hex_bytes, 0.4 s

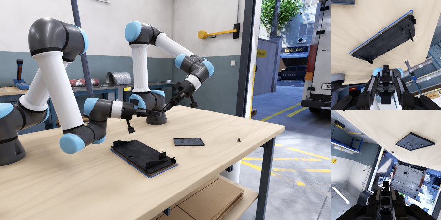R -44 203 823, 97 17 18, -22 32 92, 16. L 13 175 847, -69 62 -38, 22 -31 -92, 37. Camera 379, 0 22 98, 100 0 0

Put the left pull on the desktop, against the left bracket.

800801800800800800FFF7F980489A800800800910
